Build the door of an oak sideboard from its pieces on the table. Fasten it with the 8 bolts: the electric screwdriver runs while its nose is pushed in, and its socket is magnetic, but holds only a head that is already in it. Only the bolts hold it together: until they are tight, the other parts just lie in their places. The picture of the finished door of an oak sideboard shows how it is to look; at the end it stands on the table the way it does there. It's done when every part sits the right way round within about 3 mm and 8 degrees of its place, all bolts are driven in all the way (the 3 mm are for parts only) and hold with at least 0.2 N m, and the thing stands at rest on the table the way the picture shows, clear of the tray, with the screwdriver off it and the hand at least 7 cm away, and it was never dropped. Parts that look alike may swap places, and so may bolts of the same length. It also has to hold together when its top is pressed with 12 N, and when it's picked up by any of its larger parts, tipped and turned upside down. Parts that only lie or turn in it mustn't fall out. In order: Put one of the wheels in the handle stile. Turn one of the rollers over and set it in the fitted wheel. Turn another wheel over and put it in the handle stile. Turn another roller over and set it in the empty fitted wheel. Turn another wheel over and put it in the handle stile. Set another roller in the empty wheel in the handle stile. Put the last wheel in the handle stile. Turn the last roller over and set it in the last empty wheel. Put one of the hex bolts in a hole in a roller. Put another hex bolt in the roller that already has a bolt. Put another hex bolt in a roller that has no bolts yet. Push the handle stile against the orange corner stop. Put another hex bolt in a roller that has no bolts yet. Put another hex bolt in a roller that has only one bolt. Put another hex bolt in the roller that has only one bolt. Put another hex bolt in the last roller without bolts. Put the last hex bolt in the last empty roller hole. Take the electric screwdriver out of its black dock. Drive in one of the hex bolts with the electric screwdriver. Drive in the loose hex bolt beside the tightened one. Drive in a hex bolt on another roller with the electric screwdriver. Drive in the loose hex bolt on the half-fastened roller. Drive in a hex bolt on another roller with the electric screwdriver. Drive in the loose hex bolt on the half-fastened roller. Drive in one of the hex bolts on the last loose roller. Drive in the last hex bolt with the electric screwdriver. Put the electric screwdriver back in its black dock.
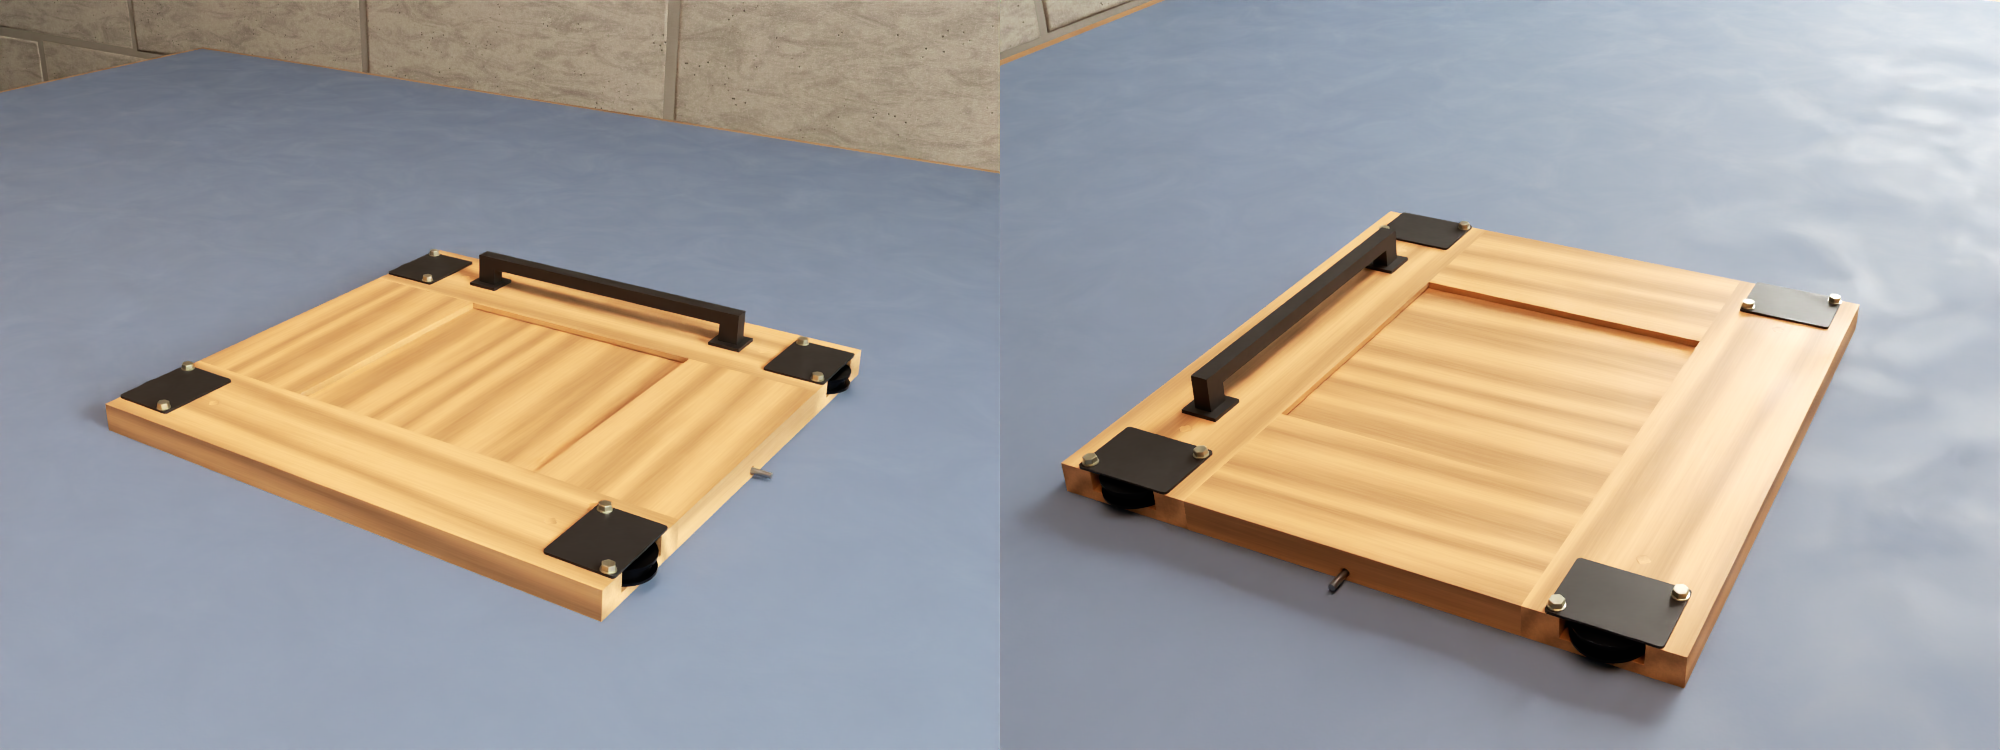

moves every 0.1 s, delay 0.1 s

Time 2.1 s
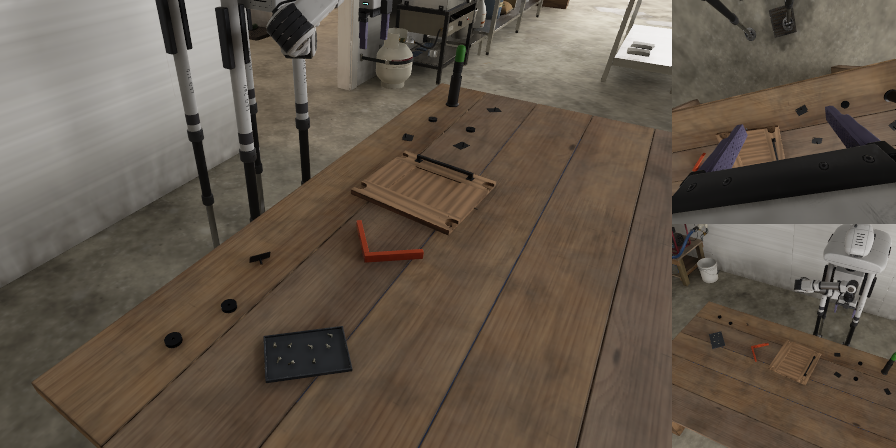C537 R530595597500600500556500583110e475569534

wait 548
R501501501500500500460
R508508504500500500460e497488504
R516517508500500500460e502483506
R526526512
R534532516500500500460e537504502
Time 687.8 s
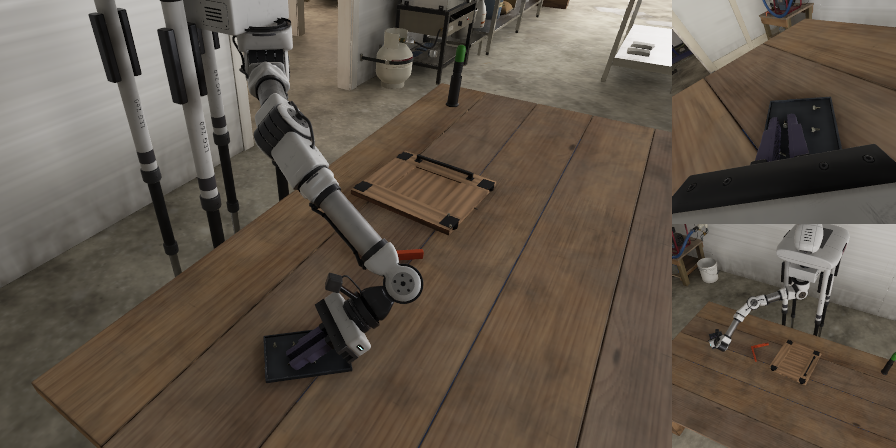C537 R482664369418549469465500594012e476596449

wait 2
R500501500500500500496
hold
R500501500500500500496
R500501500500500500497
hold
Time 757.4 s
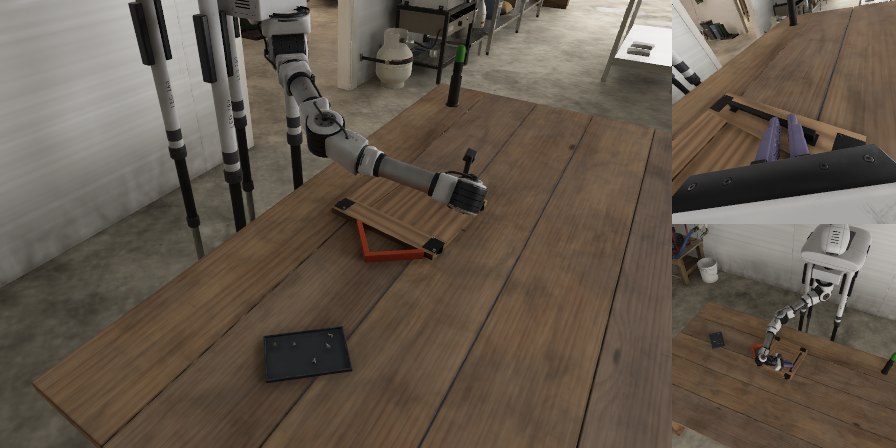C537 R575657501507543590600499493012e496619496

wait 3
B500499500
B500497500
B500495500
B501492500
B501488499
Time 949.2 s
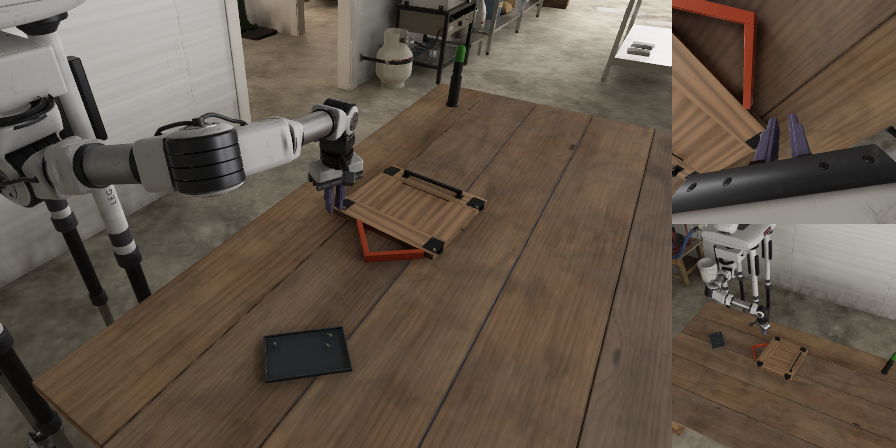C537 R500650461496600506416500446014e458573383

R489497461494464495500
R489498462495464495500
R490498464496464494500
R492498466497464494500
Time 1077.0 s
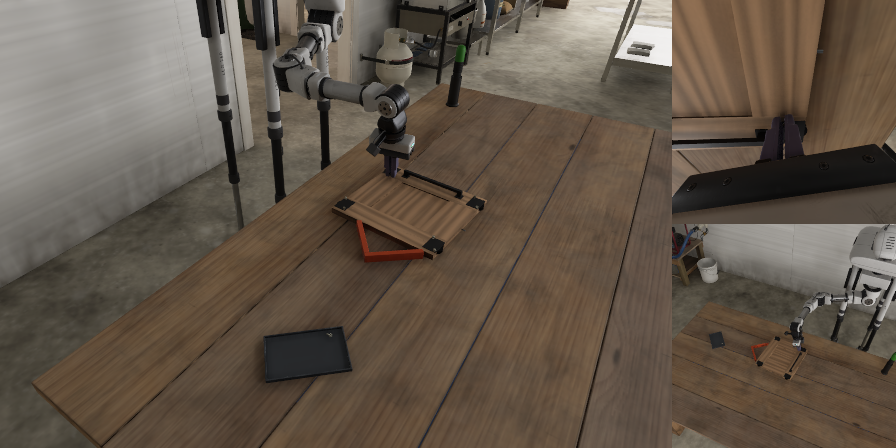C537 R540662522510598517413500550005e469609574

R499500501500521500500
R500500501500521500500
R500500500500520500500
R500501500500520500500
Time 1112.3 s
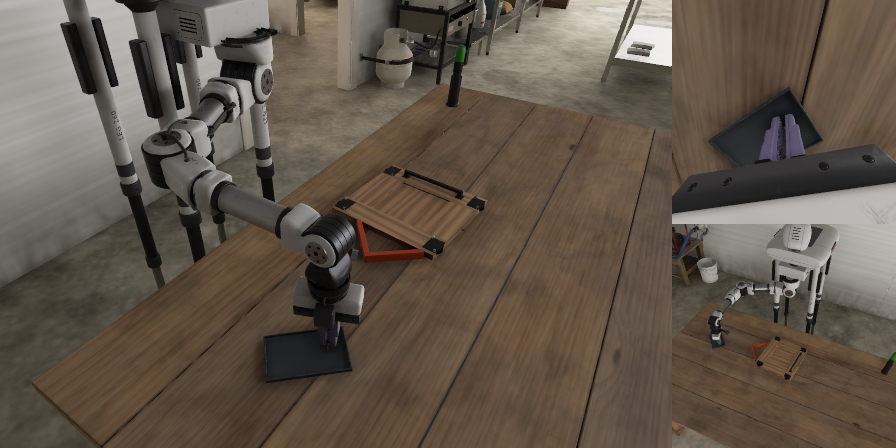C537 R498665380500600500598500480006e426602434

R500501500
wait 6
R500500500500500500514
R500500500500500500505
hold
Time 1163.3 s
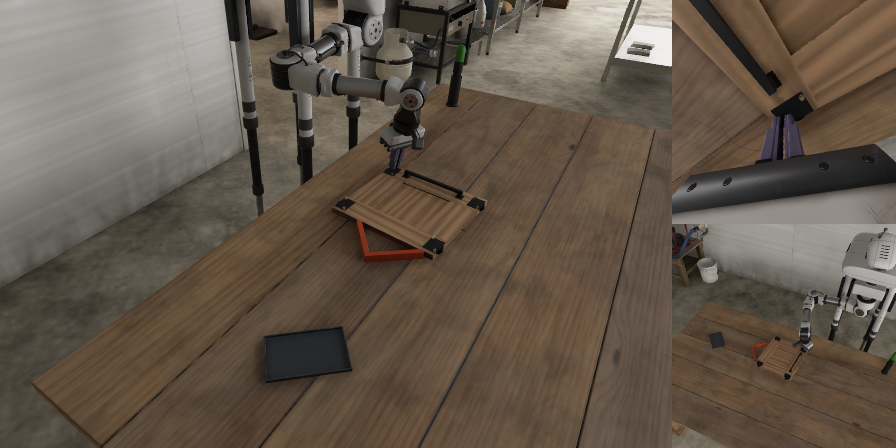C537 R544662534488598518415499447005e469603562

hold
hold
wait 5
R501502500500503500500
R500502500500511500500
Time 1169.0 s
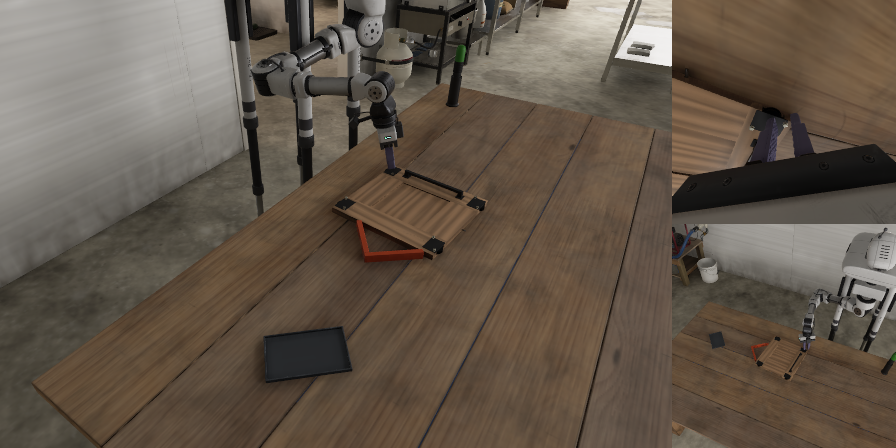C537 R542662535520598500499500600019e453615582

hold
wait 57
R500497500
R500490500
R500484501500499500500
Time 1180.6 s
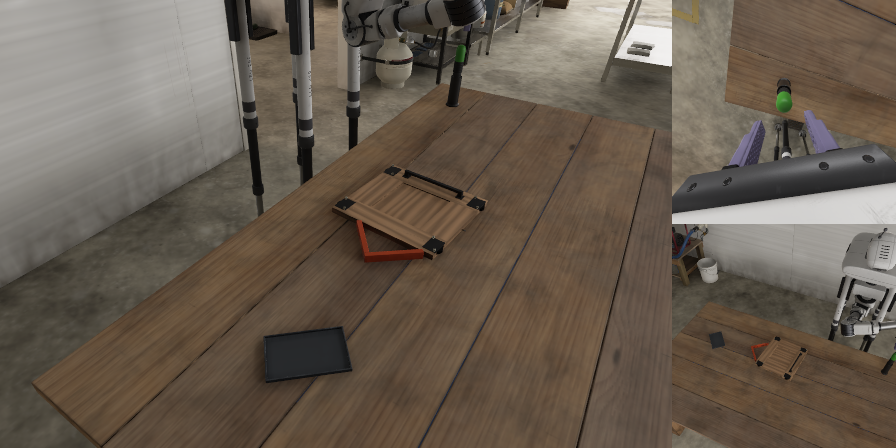C537 R612600659500600500493500400056e587565575

R501539499500500500504
R500545500
R499545500
R499541501
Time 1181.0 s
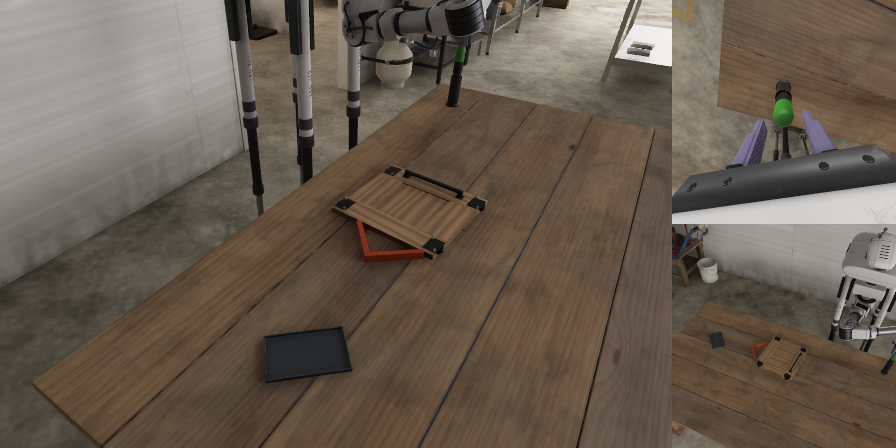C537 R612616659499600499493499400050e588573573

R500536500e502521496
R501530499
R500523499
R500515500
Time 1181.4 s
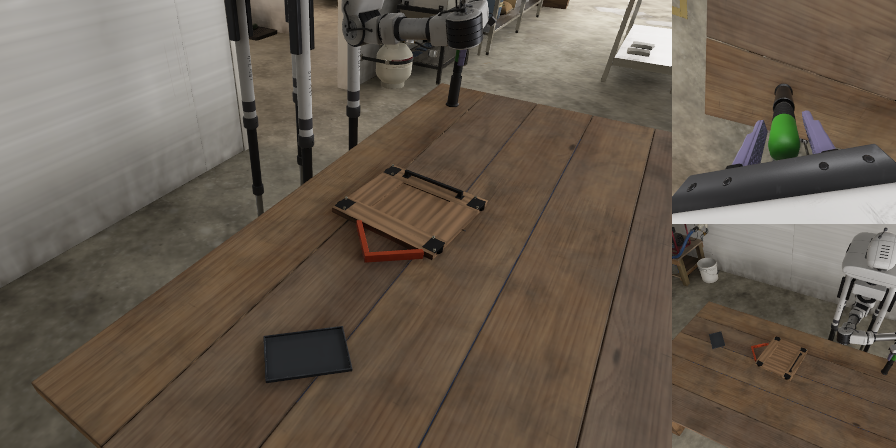C537 R612630659499600499493499400050e589580572

hold
hold
R500500500500500500460
R500500500500500500460
R500500500500500500460
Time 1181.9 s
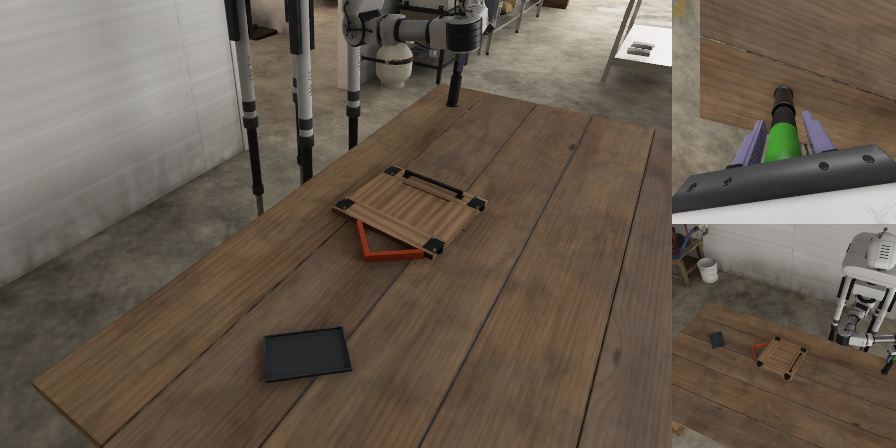C537 R612633659500600500493500400050e589581572

hold
R500500500500500500464
hold
hold
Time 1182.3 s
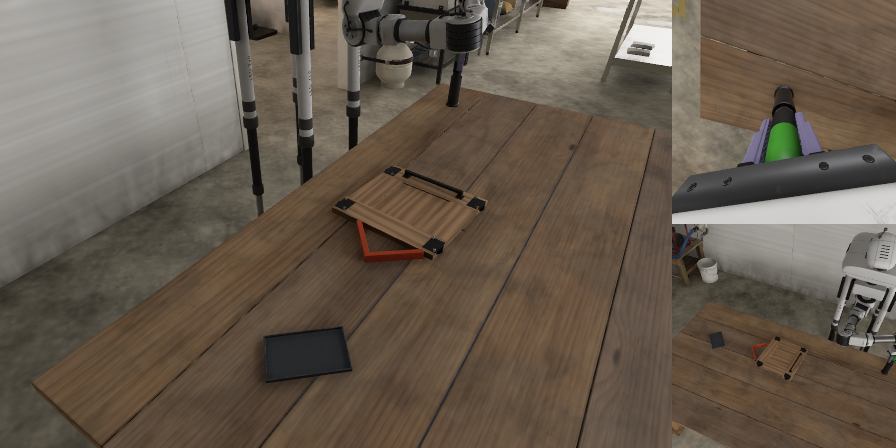C537 R612633659500600500493500400032e589581572

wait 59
R499494500
R499484500
R500471501
R500461501
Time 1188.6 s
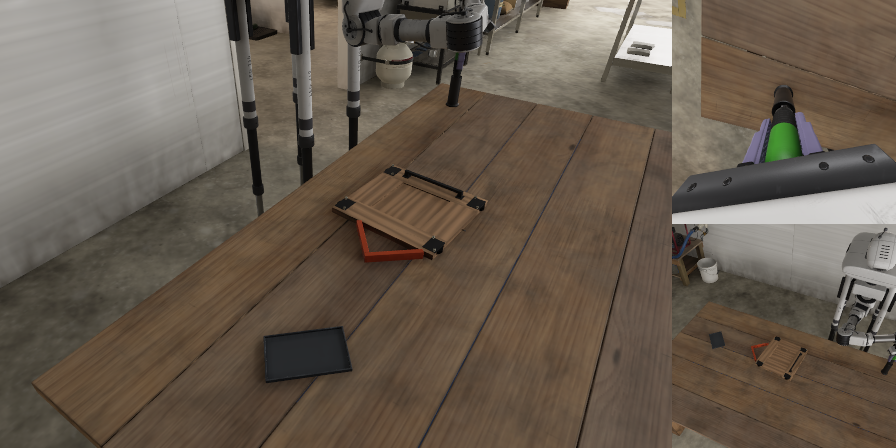C537 R612629659500600499493499400032e589578572

R500453501
R500447501e498477506
R500448501
R500454500
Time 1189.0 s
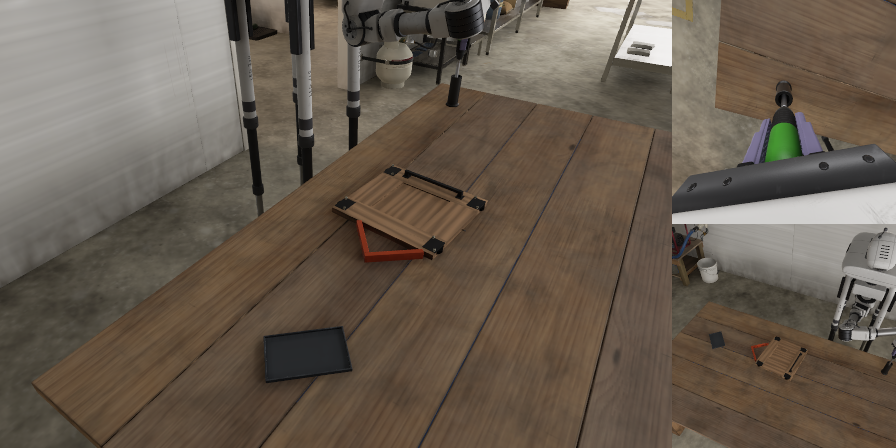C537 R612610659500600500493500400032e588568575

R498466494500504500500
R496477485500510500500
R495490471500519500500
R493500458500527500500e466501468
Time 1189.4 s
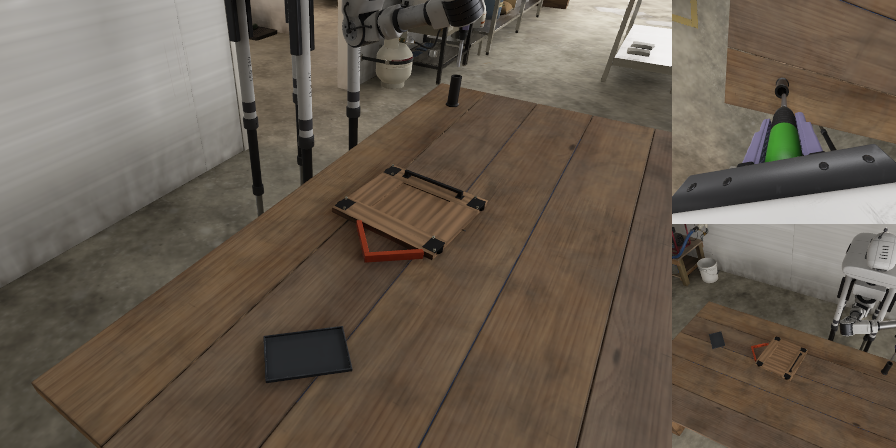C537 R611598657500600500487500401032e585563574

R491508449500533500500
R488511445500535500500
R485511445500535500500
R483509447500535500500e444506470
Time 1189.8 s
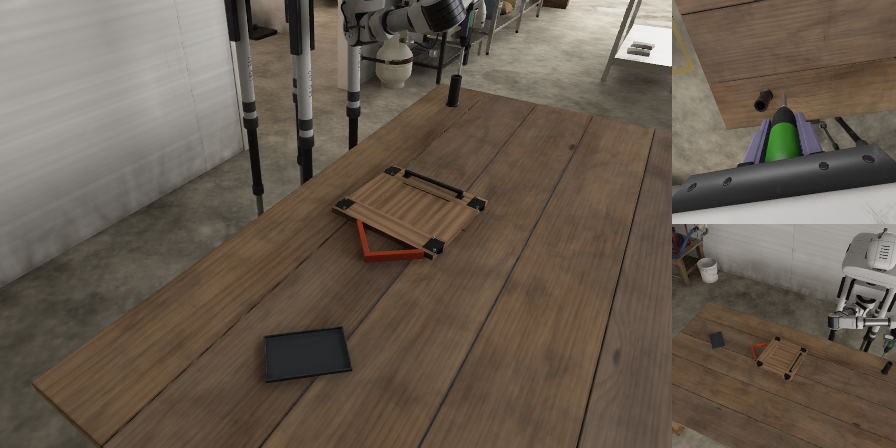C537 R607601634500600500441500419032e561565556

R481509448500534501500e436496477
R478510449499533501500e430490483
R475510449499532501500
R474508450500532500500
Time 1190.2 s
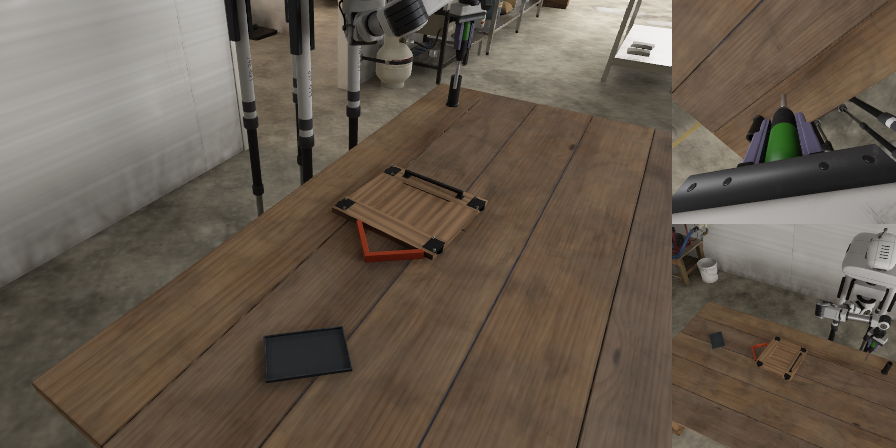C537 R599605613500600500410500456032e534563548

R473507451500532500500
R471506453499531500500
R469507454499530500500
R467508454500530500500
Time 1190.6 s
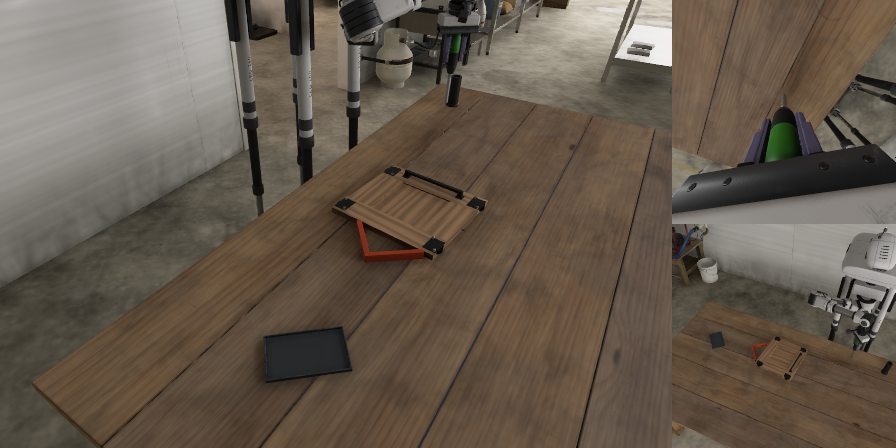C537 R587608593500600500400500499032e507566548

R466509454500530501500e443512512
R467510454500531501500
R468510454500531500500e448498523
R468510454500532500500e451488528
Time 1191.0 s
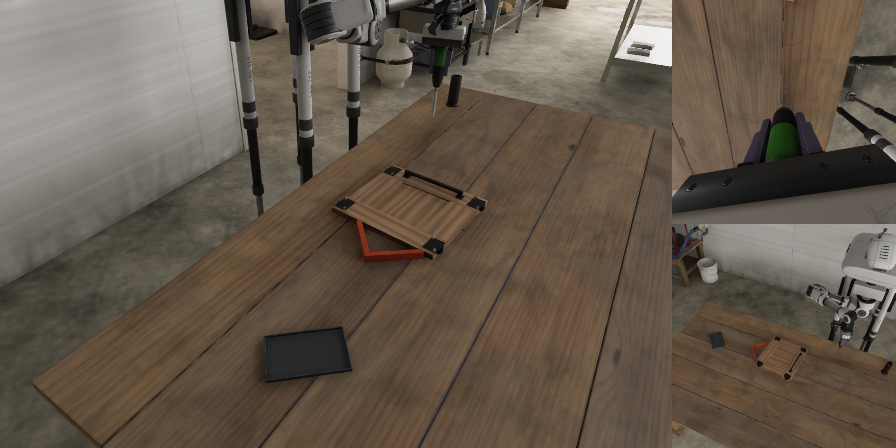C537 R573613575500600501409500542032e484570555

R467510454499532500500
R467510453499532500500
R466510453500533501500
R467509455500535501500
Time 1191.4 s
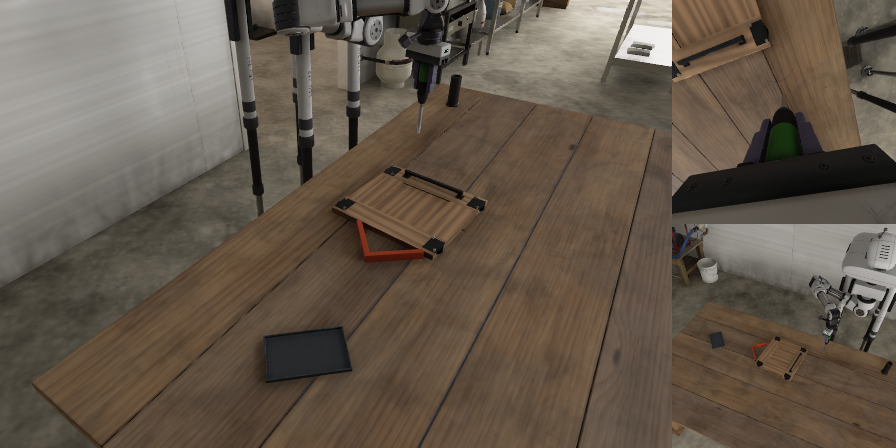C537 R560617555500600500437500578032e469568565

R468508458499535500500
R469508460499533500500e483503514
R472508464500529500500
R477507469500525500500
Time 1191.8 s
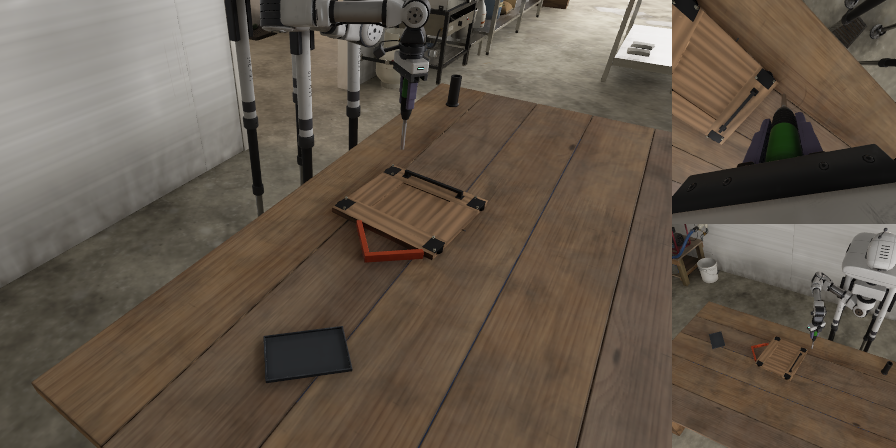C537 R546621538500600500481500598032e462569571

R484505476499519500500
R489503484499513500500
R494501491500507500500
hold
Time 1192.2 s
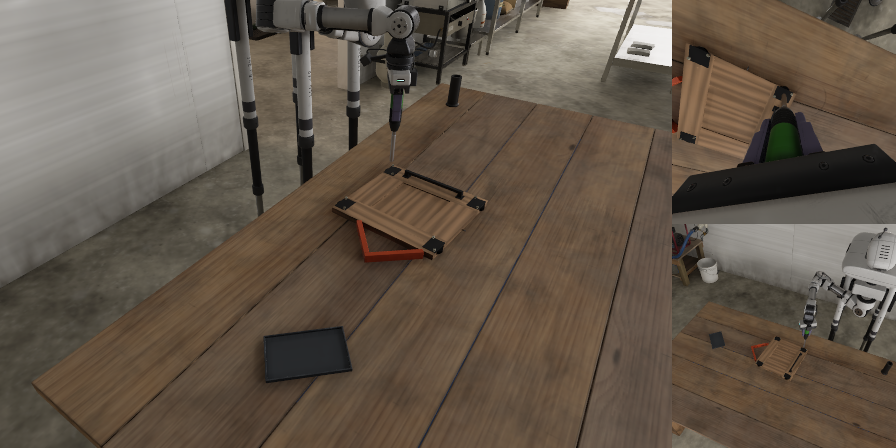C537 R540623529500600500506500600032e460569573

hold
hold
R500499500
hold
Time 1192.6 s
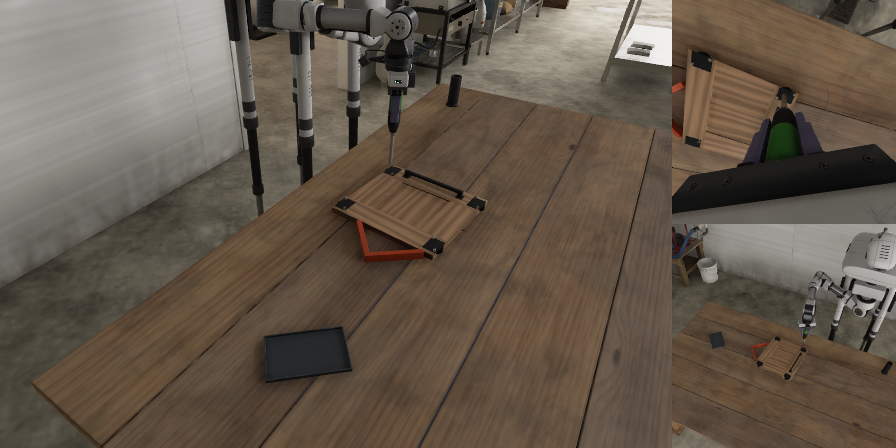C537 R540623529500600500507500600032e460569573

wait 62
R502502495
R505506488
R505510486
R504511489
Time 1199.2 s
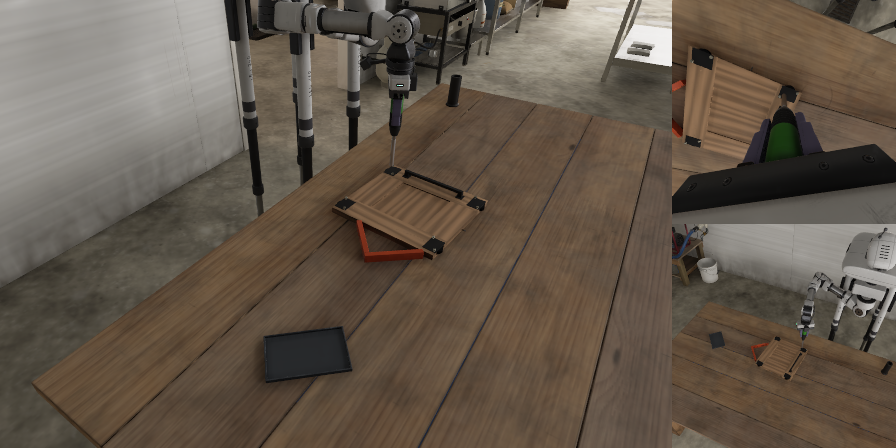C537 R541625526500600501507499600032e462570571

R502509494
R501507497
R500504499
hold
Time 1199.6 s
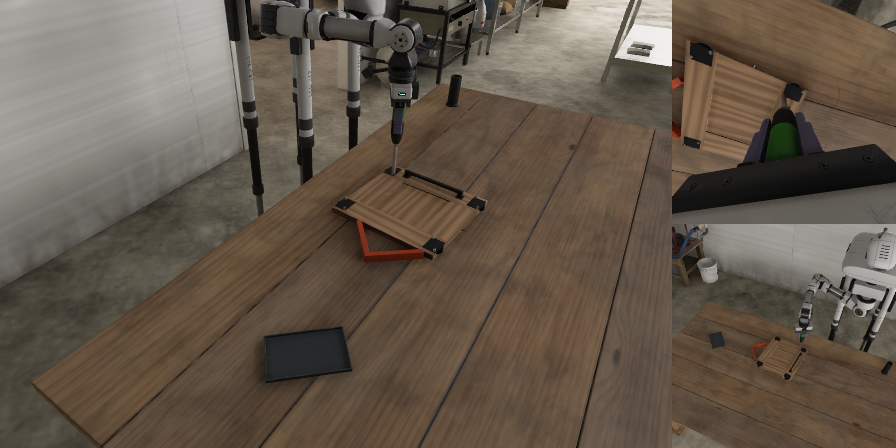C537 R542629523500600500507500600032e463572569

hold
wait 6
R500502500
R500503500
hold
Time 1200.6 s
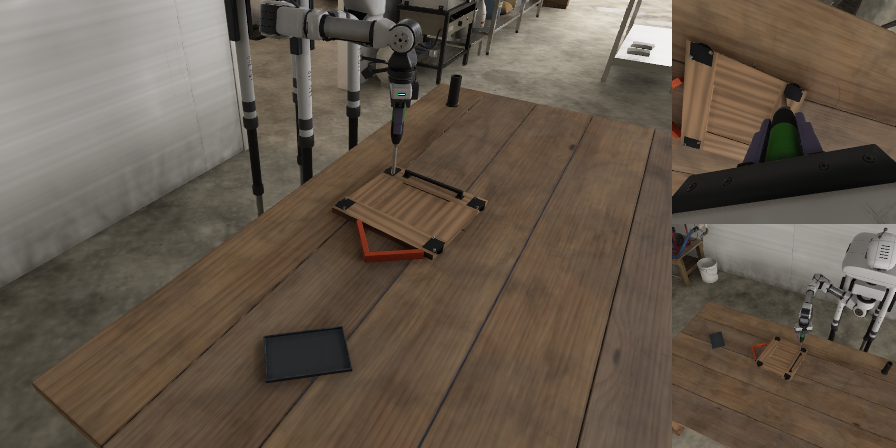C537 R541629524500600500507500600032e463572569

R500503500
R500503500
R500504500
hold
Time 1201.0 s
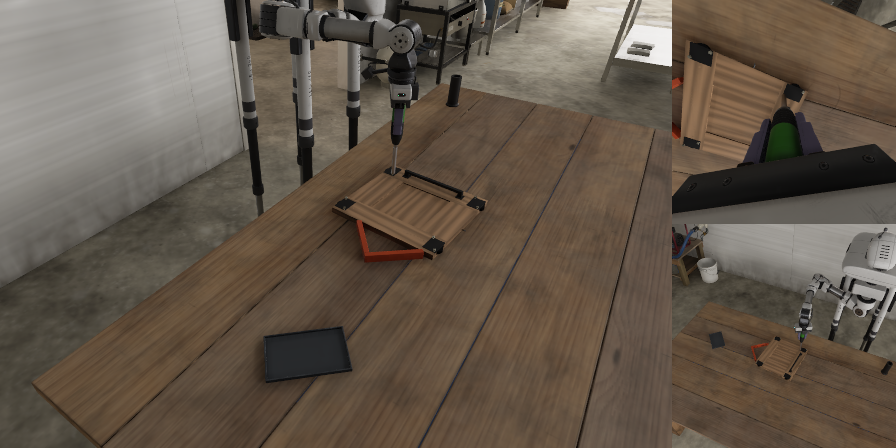C537 R541630523500600500507500600032e463572569

hold
R501504501
hold
R501503500500500500500
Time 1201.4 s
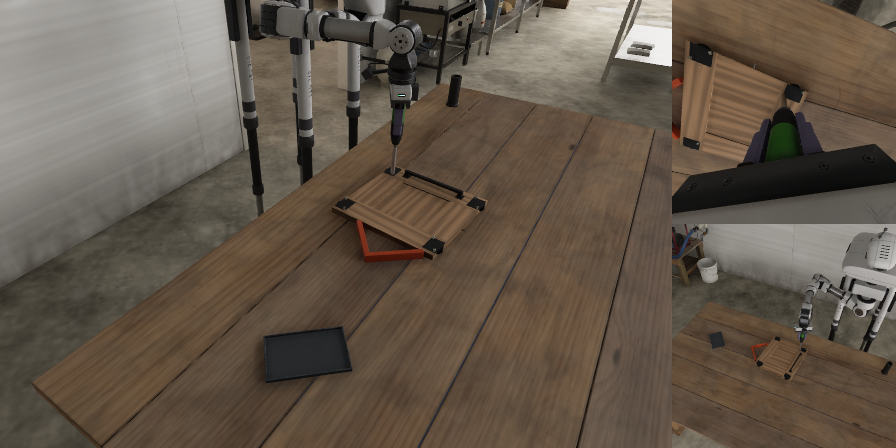C537 R541630524500600500507500600032e463572569

R500503500
R500503500
R500503500
R501504500
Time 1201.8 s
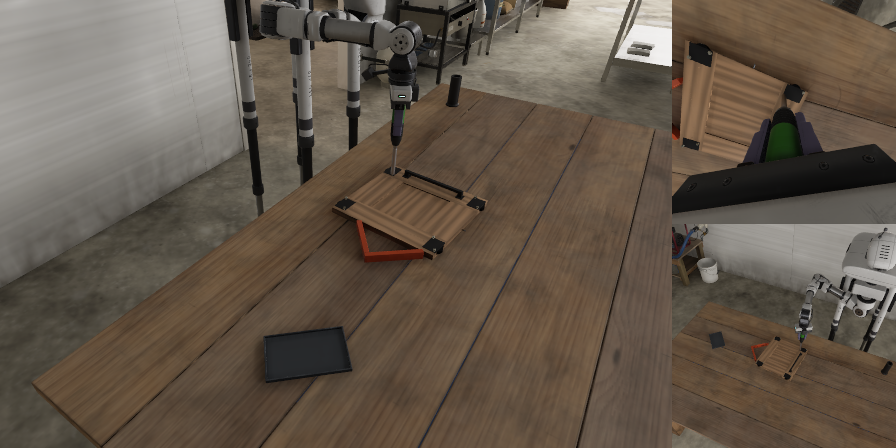C537 R541630524500600500507500600032e463572569

hold
hold
R500503500
hold
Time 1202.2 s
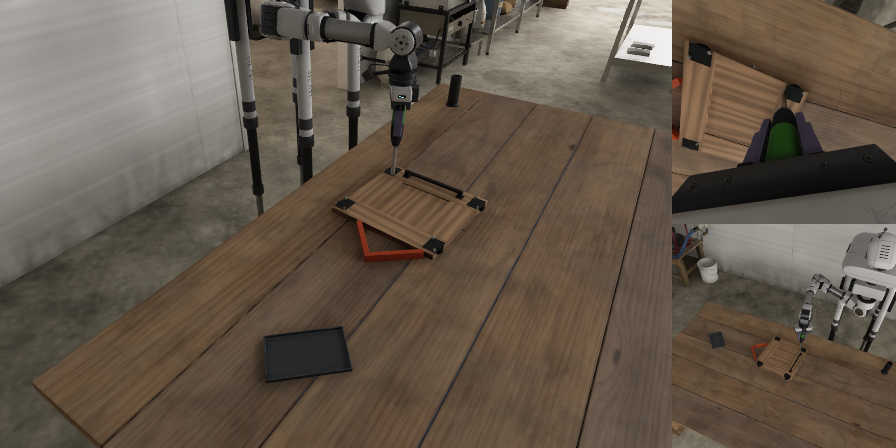C537 R542631524499600500507500600032e463572569

R500504500
hold
hold
hold
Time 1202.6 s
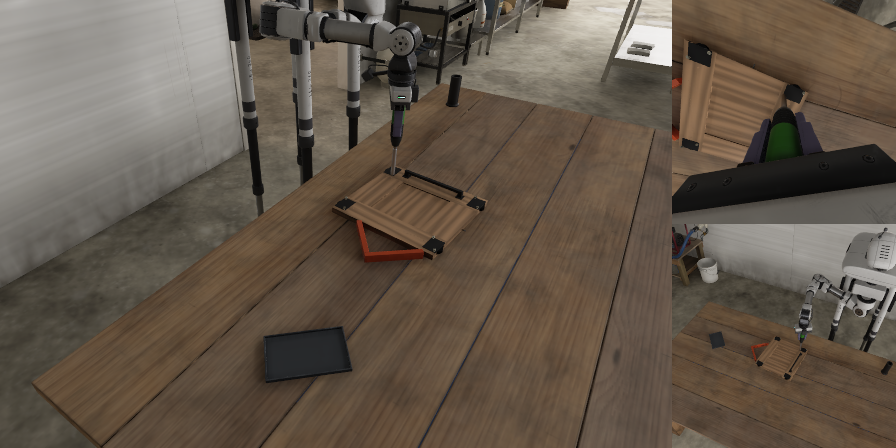C537 R541631524500600500507500600032e463573569

R501504500
hold
hold
R500504500
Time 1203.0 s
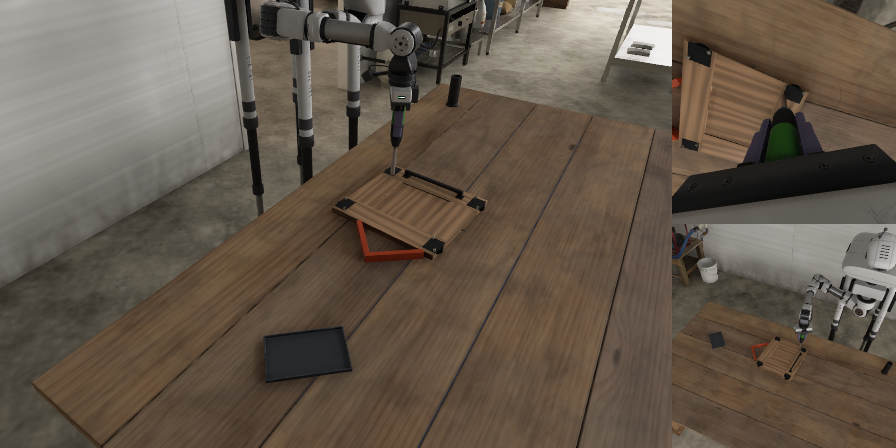C537 R542631524499600500507500600032e463573569

hold
hold
hold
hold
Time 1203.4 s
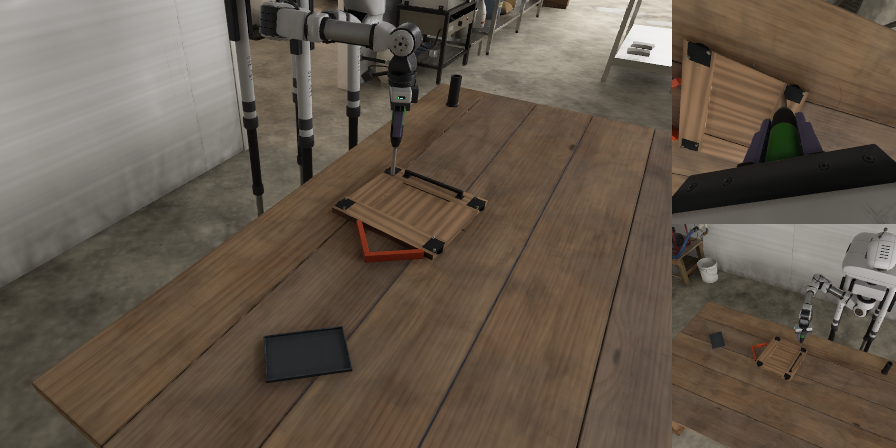C537 R541631524500600500507500600032e463573569

R501504500
hold
hold
hold
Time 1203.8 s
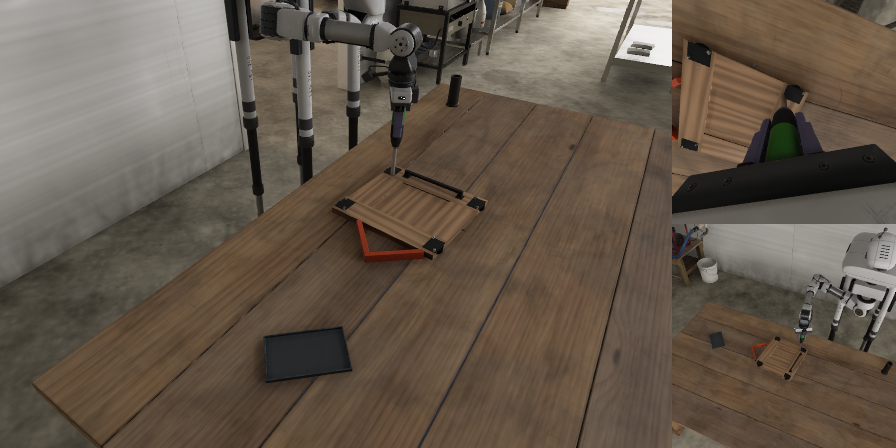C537 R542631524499600500506500600032e463573569

hold
hold
Re513442513
hold
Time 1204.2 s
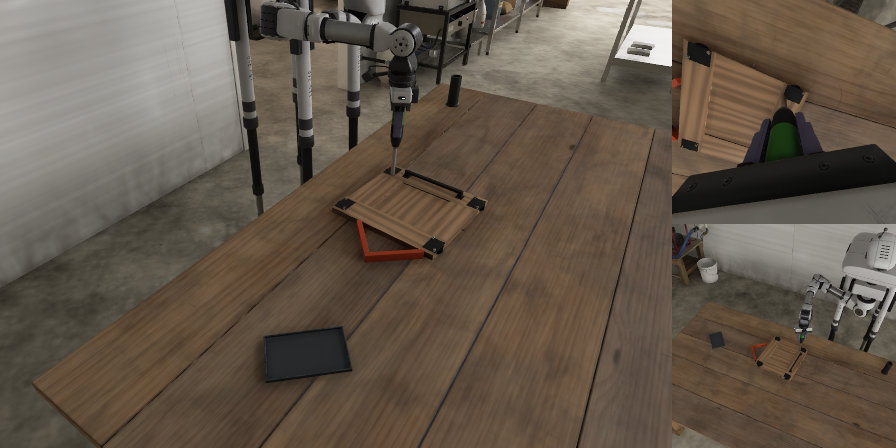C537 R542631524500600500506500600032e465566570

hold
R500504500
hold
hold
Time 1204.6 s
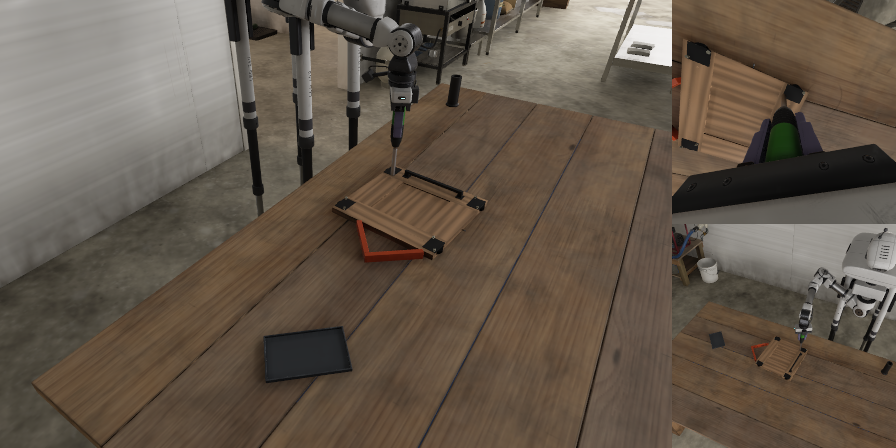C537 R542631524500600500507500600032e467558572

hold
hold
R500503500
R500500500e498504499
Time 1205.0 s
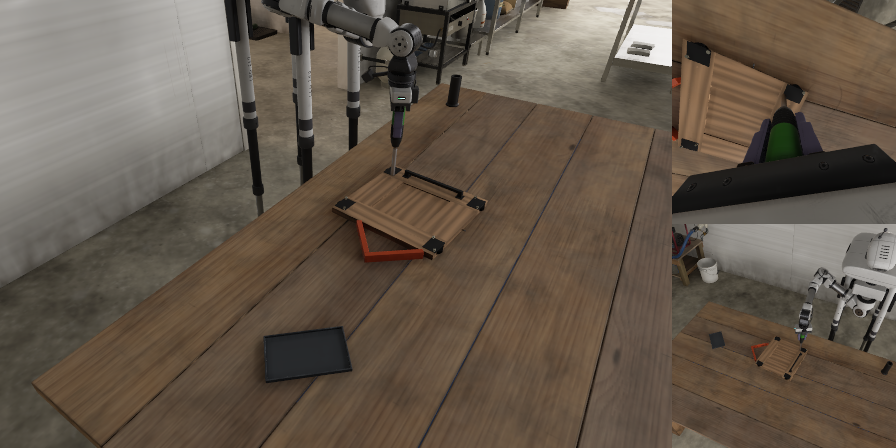C537 R542631524500600500507500600032e467558572

R499498500
R497498499501501498500e495508500
R495499497503501496500
R491500493506501493500
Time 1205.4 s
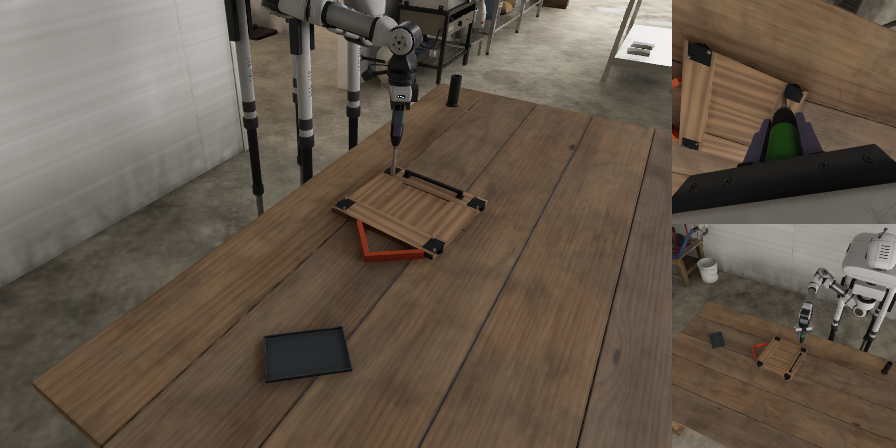C537 R541630523502600501507499600032e465561572

R487501491509501490500
R484503489510500487500
R484504489510500487500
R486504490509500488500
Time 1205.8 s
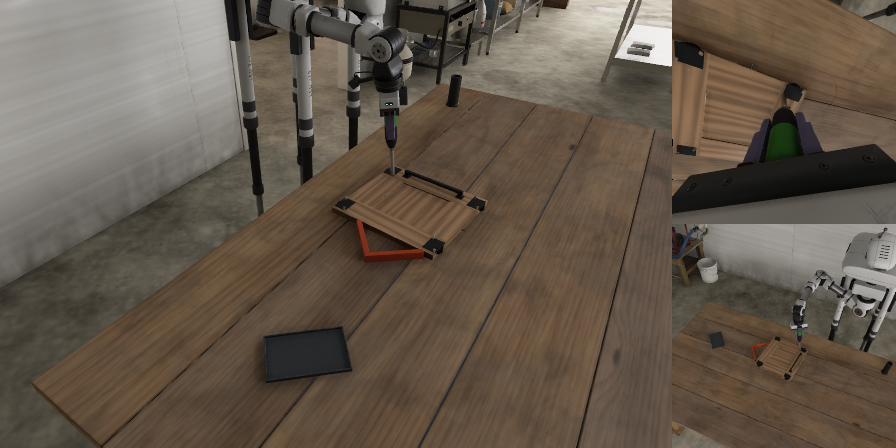C537 R536631519518597514506485599032e459571574

R489504492507500491500
R492503494505499493500
R495501496504499496500
R498498498502500498500
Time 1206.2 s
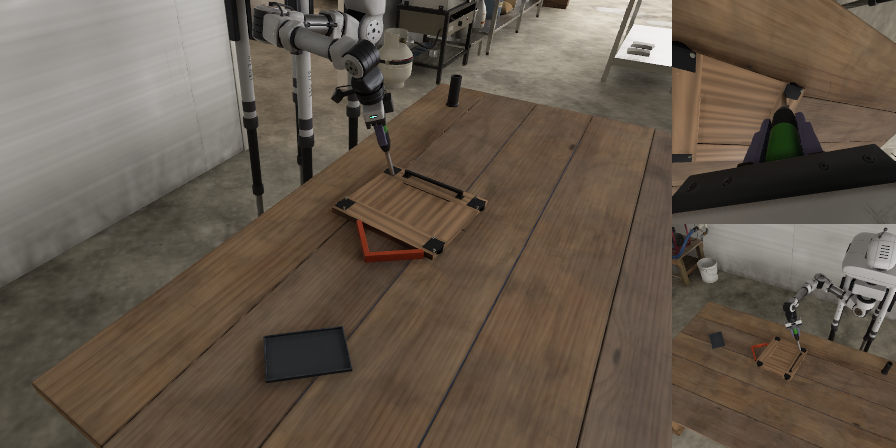C537 R532633516530592523503475597032e457577573

R499495500
hold
R500497500
hold
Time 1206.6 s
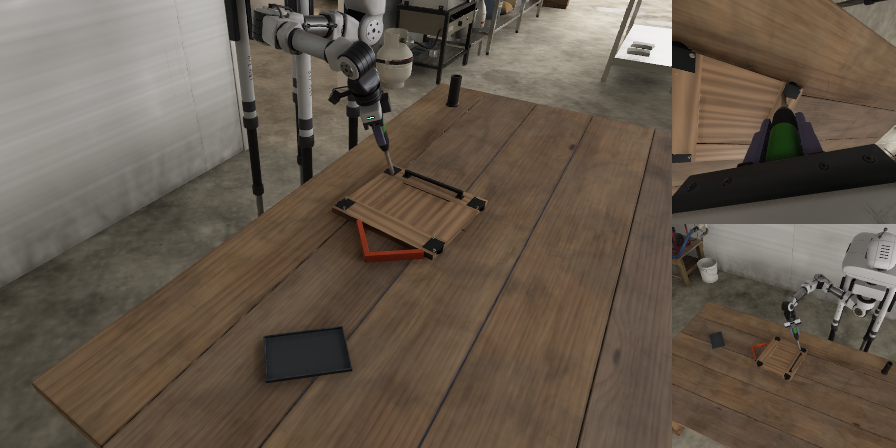C537 R531631516531592524503474596032e457577573

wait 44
R500498500
R499491500500499501500
R501484503498496502500
R506480510494490506500
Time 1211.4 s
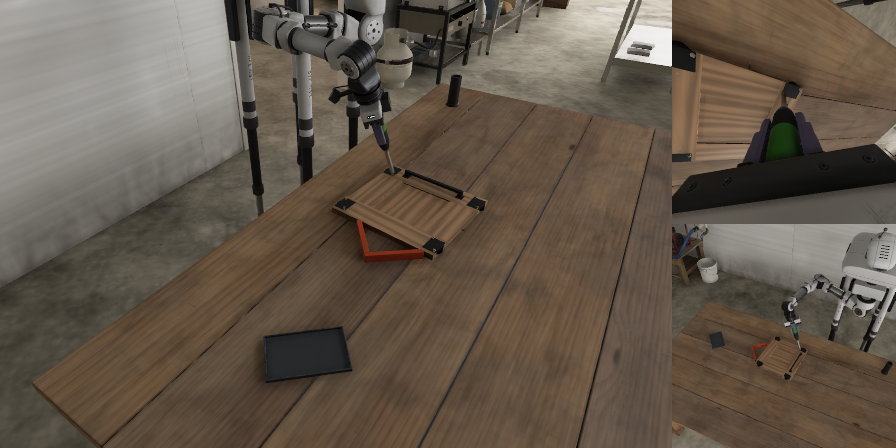C537 R531629516530592524502474597032e458575573

R511482518490483510500
R515487523487477513500
R515493523486475512500
R513497520487478509500e505486501
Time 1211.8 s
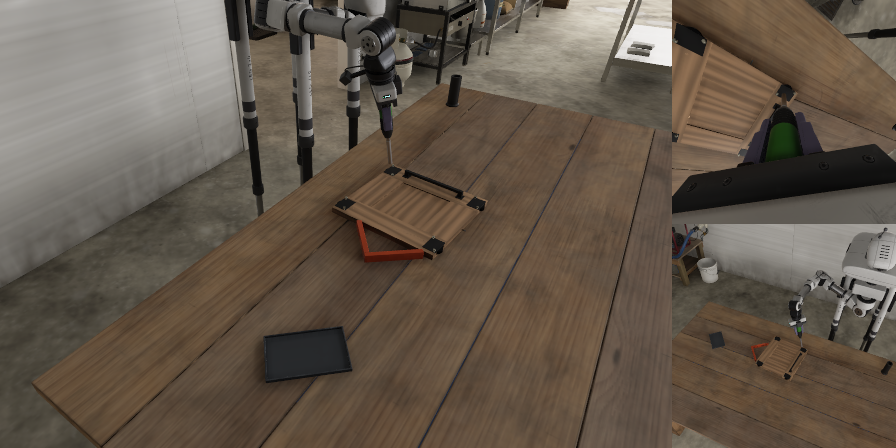C537 R536623523511598515480488597032e461564574

R509500516489483506500
R507501511492488504500
R505501507495492502500
R503500504498496501500
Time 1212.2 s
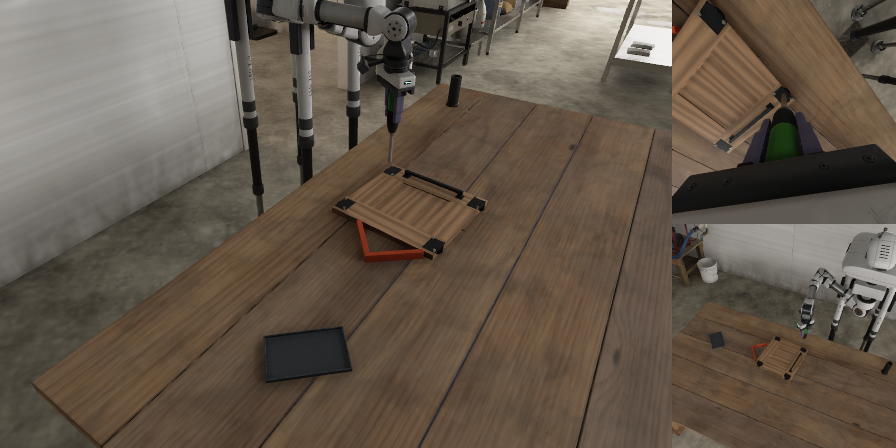C537 R540624529501600502459499591032e462562575

hold
hold
hold
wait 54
R503500504
